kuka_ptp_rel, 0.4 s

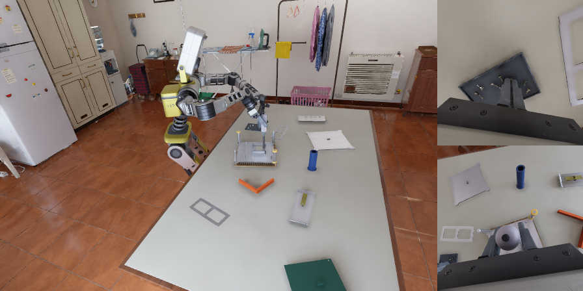R joints 119 64 -113 120 -112 75 -106, 488 -295 230, 55 -15 -82, -26 -97 0, 35. L joints 84 18 -106 73 -90 71 83, 505 83 15, -1 0 -100, 46 -89 -1, 2. Torso joints 357. Base. Camera 296 -1560 873, -6 85 -52, 100 1 -9

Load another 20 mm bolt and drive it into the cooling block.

R: PTP_REL {A1 -0.38, A2 0.06, A3 -0.16, A4 0.08, A5 -0.46, A6 -0.29, A7 0.22}
R: GRIP(14.5)
L: GRIP(4.4)
